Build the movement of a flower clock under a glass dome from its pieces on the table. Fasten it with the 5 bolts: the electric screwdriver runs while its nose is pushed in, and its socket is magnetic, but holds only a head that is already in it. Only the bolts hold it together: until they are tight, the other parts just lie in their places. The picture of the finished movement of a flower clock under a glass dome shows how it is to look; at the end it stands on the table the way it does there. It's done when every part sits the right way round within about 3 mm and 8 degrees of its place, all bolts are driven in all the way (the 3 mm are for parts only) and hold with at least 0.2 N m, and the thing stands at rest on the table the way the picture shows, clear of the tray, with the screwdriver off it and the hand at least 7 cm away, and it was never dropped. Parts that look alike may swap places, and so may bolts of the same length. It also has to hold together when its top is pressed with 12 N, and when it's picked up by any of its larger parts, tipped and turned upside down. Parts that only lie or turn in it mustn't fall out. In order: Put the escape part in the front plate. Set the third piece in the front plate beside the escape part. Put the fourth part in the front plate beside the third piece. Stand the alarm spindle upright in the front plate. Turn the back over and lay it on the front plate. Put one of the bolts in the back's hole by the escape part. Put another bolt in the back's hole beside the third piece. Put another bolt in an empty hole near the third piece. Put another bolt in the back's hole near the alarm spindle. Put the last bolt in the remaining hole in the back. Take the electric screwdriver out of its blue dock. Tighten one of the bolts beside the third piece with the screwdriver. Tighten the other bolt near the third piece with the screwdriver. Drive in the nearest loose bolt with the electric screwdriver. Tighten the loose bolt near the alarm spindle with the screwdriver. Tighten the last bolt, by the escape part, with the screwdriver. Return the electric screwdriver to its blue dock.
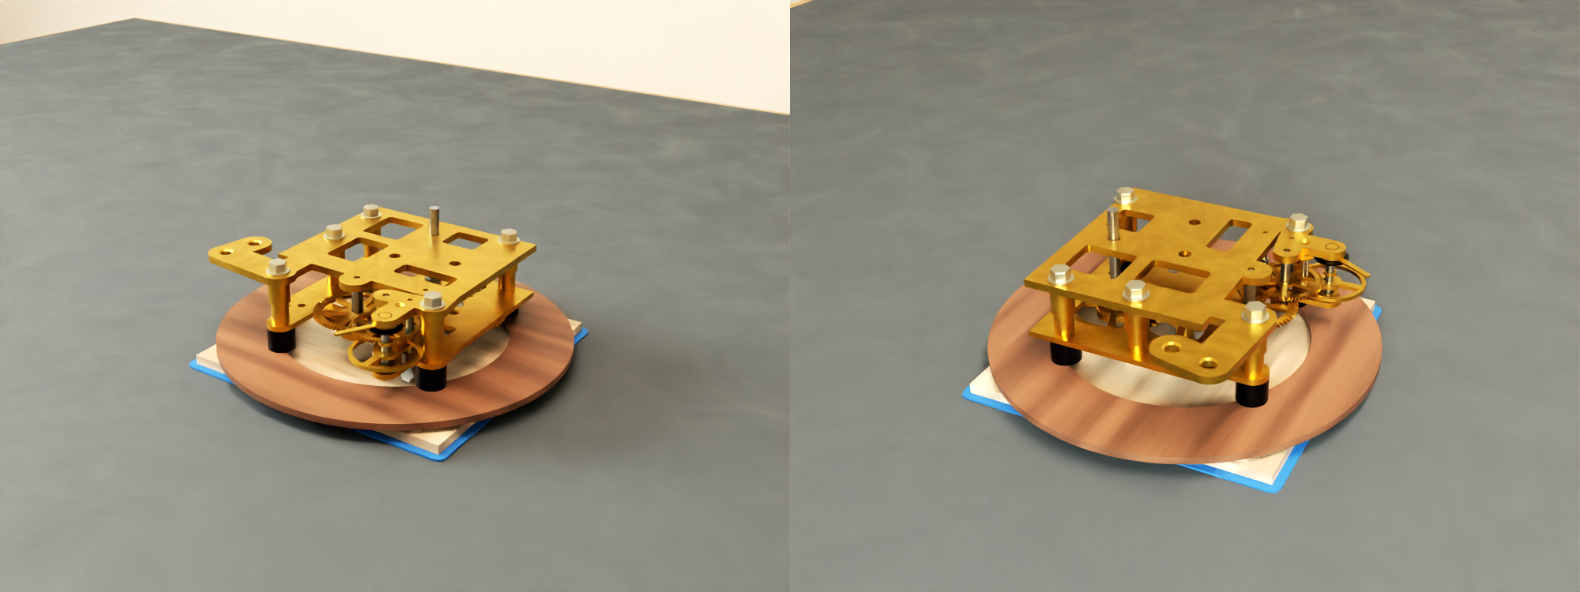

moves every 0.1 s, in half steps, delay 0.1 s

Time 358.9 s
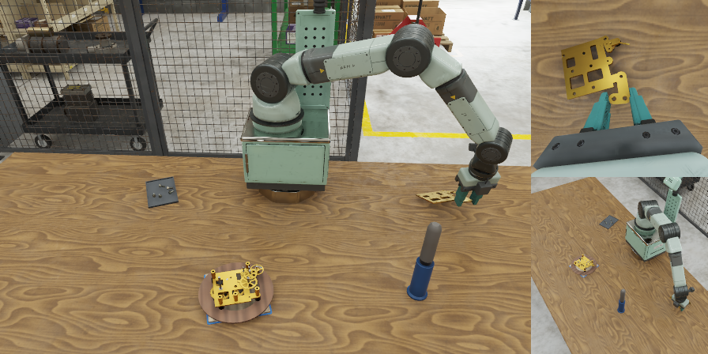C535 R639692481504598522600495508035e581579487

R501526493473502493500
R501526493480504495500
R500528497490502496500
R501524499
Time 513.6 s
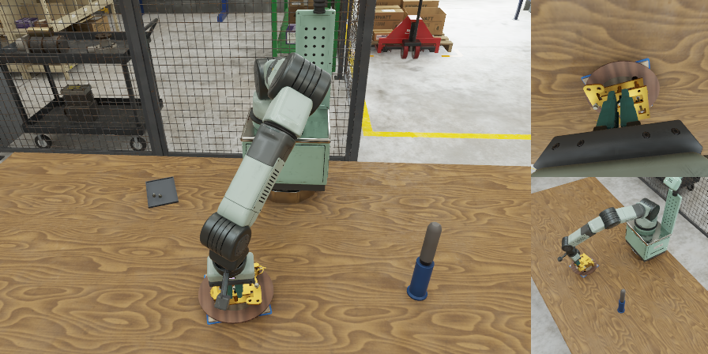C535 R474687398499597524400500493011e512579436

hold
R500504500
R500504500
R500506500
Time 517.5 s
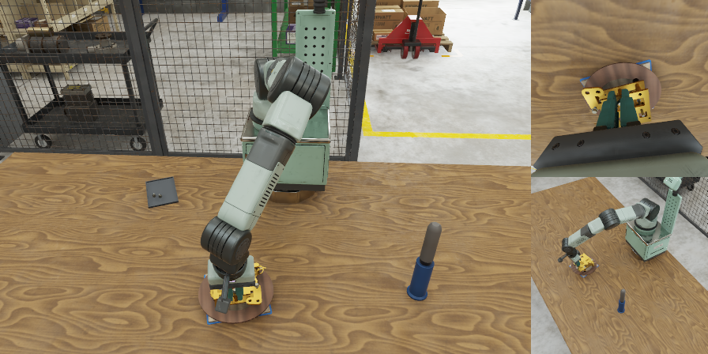C535 R474689399499597524400500493011e511581436

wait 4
R500500500500500500515
R500500500500500500507
hold
hold
R499498499
R499494499
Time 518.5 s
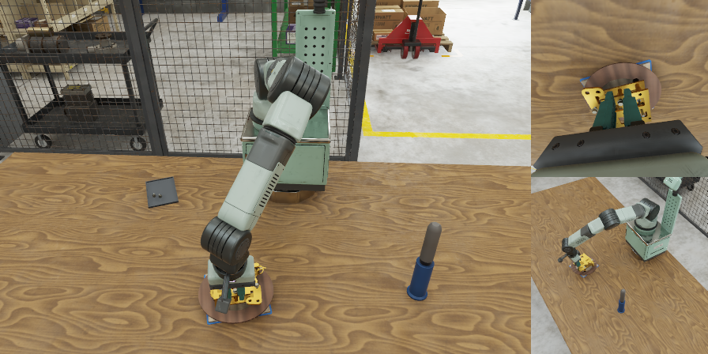C535 R474689398499597524400500493018e511581436

R499486499
R501480499
R501476499
R501476499
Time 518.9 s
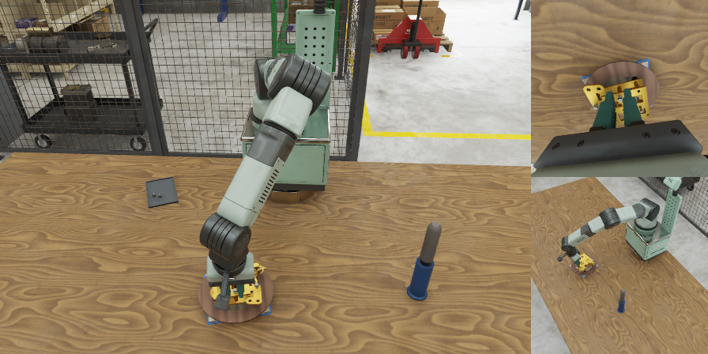C535 R474686398499597524400500493018e512578437

R500476497500500500512
R500480497
R500484497
hold
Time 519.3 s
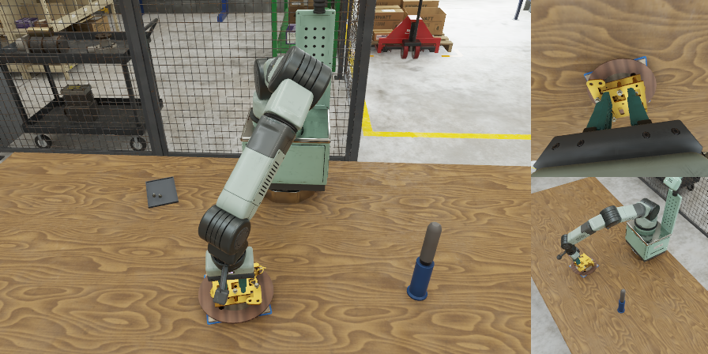C535 R474681398499597524400500493030e512576438

hold
hold
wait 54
R500494500
R499486501
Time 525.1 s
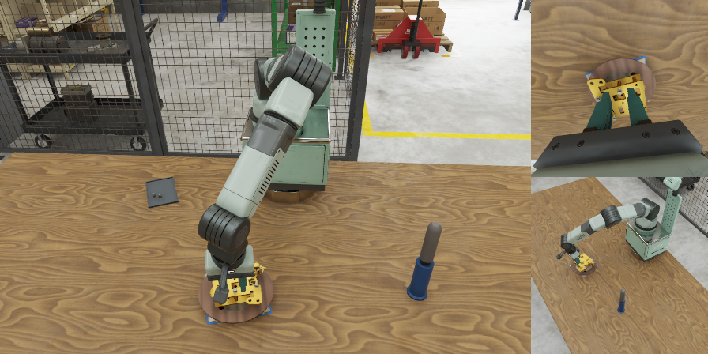C535 R474681398499597524400500493030e512575438

R492480511501498501500
R483480526504496501500
R474482544506496503500
R464488560507496501500
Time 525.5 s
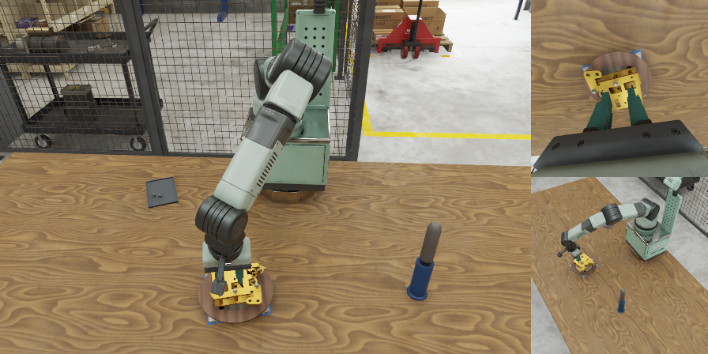C535 R471677401497597526400500491030e512573439

R456494574510492501500
R449496584511492503500
R445498591513490504500
R442500594514490505506
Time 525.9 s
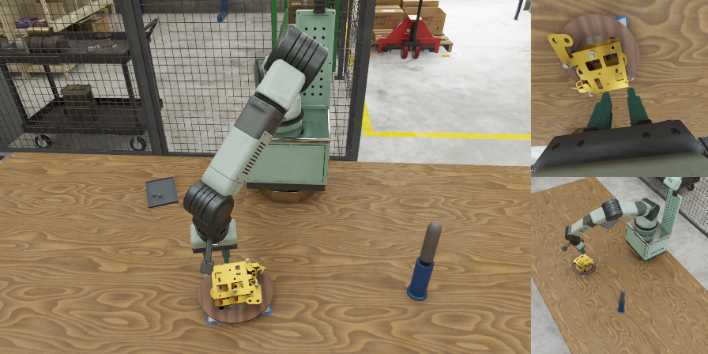C535 R460676420494594533401499485030e509566441

R446504593514490505500
R448504591513492504500
R445504591513492504500
R444506593513490504500
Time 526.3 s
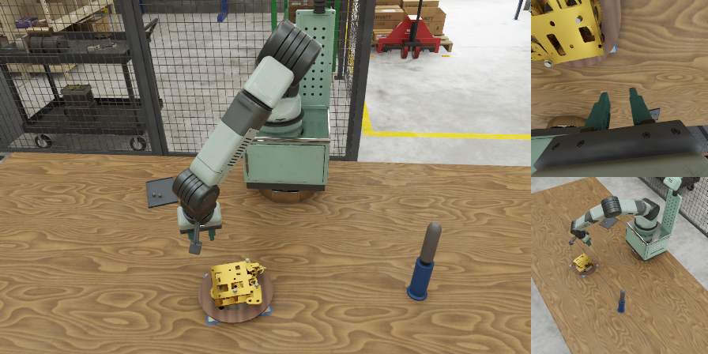C535 R449677439488590541402497478036e506565442

R445506591513490504500
R443506590513490504500
R443506590513492504500
R446506590513490504500
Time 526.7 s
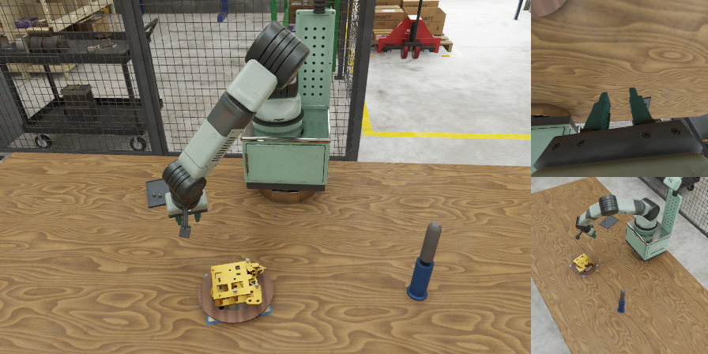C535 R437678458483586548404497471036e500566441

R445508591513490504500
R443508590513490504500
R442510591513492504500
R446510590513490504500
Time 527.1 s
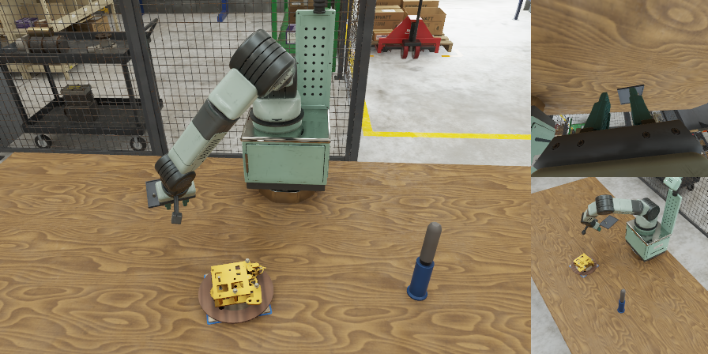C535 R426680475478582553406497465036e494569440

R446510590513490504500
R446512590513490504500
R445514589513492504500
R449516581513492504500
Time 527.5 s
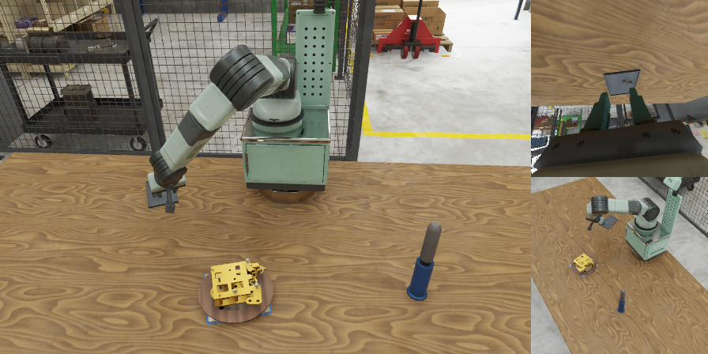C535 R414683496472575560409499458036e480578439

R453518574510492504500
R460520564509492503500
R470524549507494501500
R481530531504496501500
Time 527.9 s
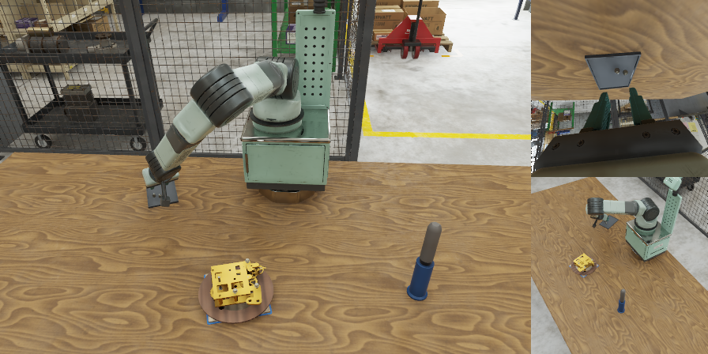C535 R405687510467570563411500453036e471587439

R492530514
R496524504
R500518500
R500512500
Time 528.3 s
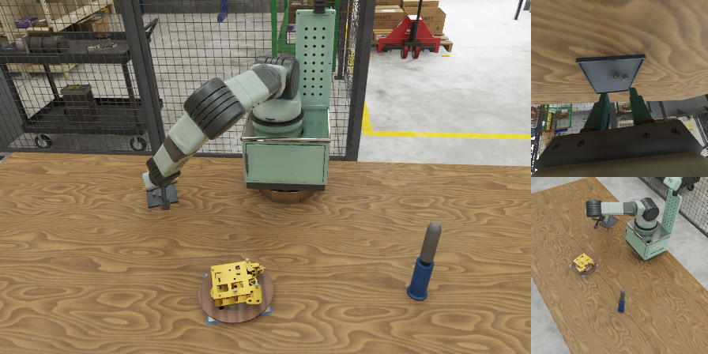C535 R404692512466570563412500453036e468591439

R500508500
hold
hold
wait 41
R500500500501500501484
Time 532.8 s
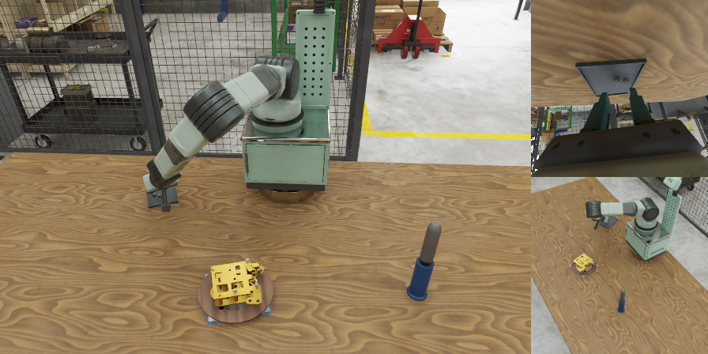C535 R404693511466570563412500453036e468593439

R500506500
R500512500
R500518500
R500520500
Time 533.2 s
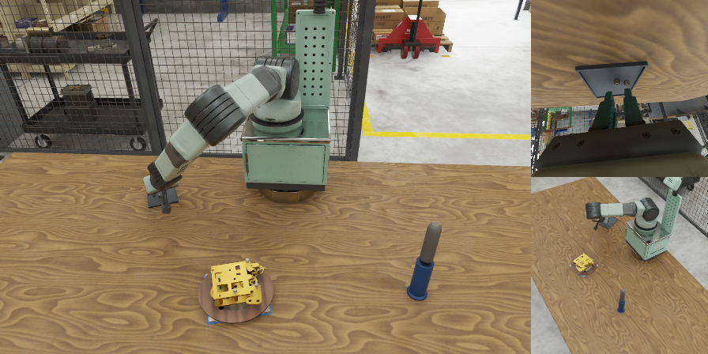C535 R404695512466569563412500453020e468596438

R500518500
R500514500
R500510500
R500508500
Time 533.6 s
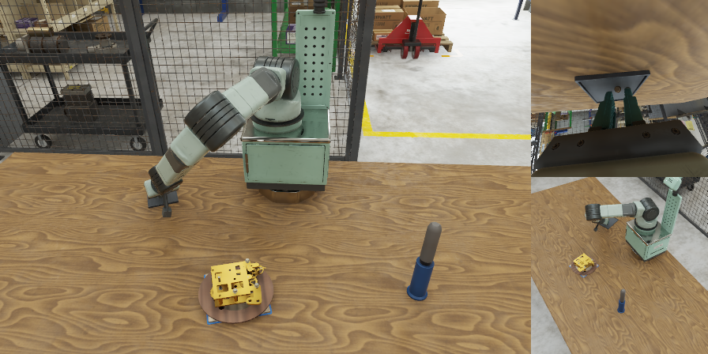C535 R404698512466569563412500453020e468598438

R500506500
R500504500
R500502500
R500502500500500500480
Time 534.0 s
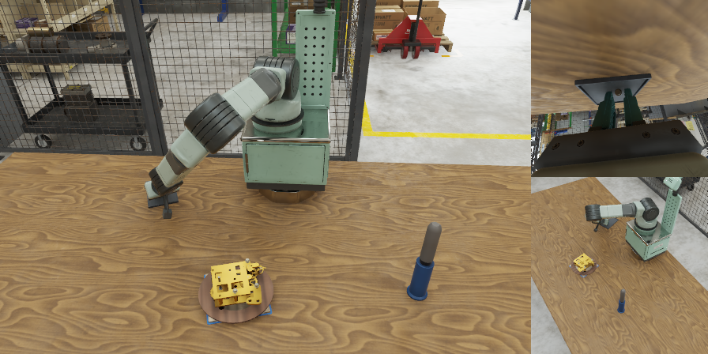C535 R404699512466569563412500453020e468599438

hold
hold
hold
hold
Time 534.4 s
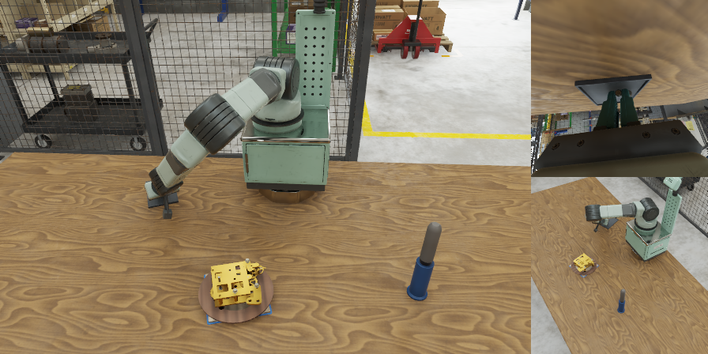C535 R404700512466569563412500453011e468600438

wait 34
R500496500
R500488500
R500476500
R501462499499498499500
R503452489499496496500
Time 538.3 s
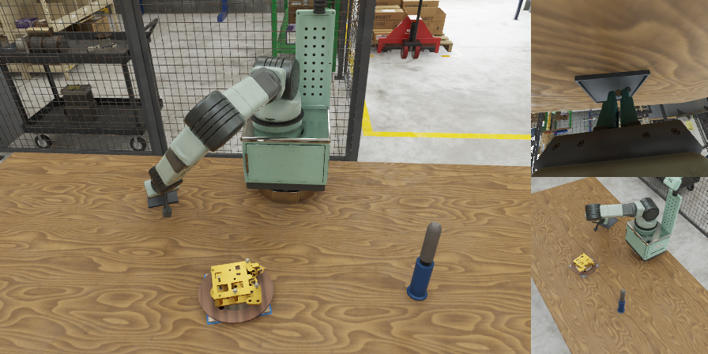C535 R404696512466569563412500453011e468595439

R507452470497492489500
R513458452493486482500
R517468436490480476500e500406528
R519478429488478475500
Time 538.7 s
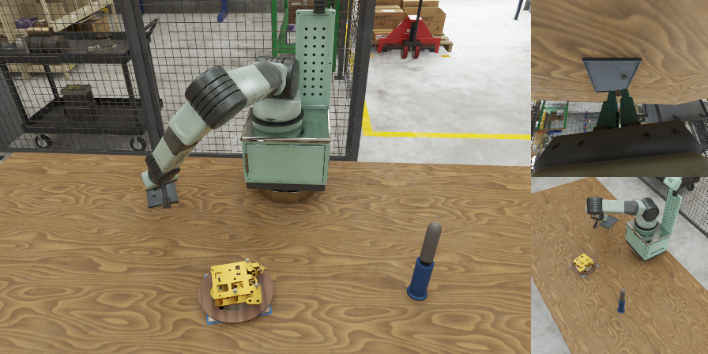C535 R405688506467574559415505447011e470583441

R521486426488478472500
R523488425488476472500
R526488425488476472500
R529488427488478472500
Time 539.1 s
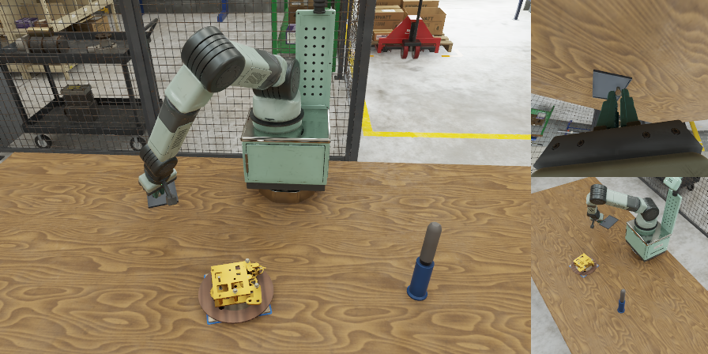C535 R411683489475585546429516431011e469564450

R530488426487478471500
R531490427485478472500
R534492427485478472500
R536492426488476472500
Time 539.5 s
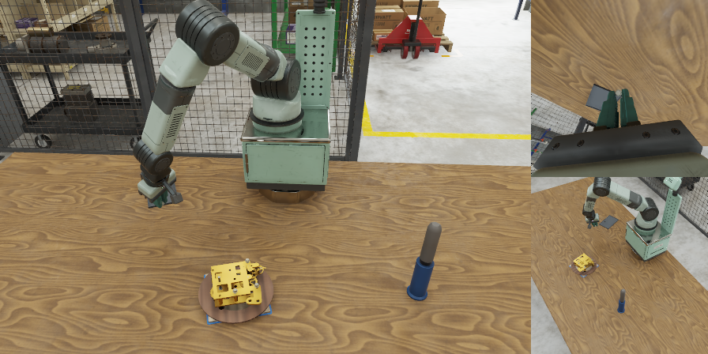C535 R417681473486593535446522419011e465555458

R537490427488476472500
R538490429487476471500
R541492431487478471500
R543494430487478471500
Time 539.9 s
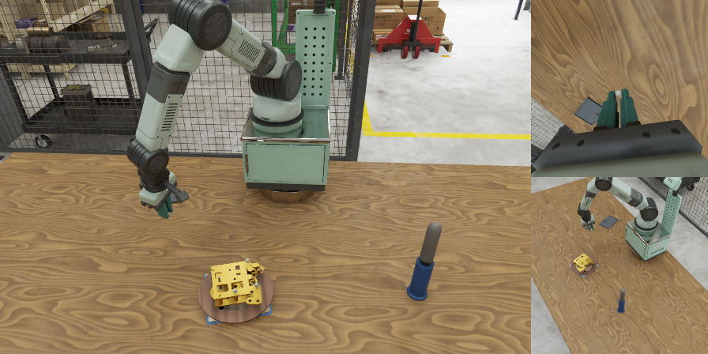C535 R425679458500597525465524409011e460551464

R544494431488478472500e471502519
R544494434488478472500
R547492434487476471500
R550494437485476472500
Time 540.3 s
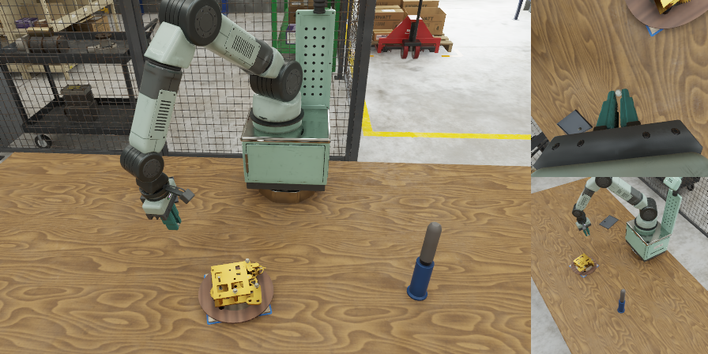C535 R435678444517597518486521403011e455553467

R550494437487478473500
R551496438488478472500
R553496440488476472500
R553500443487478473500
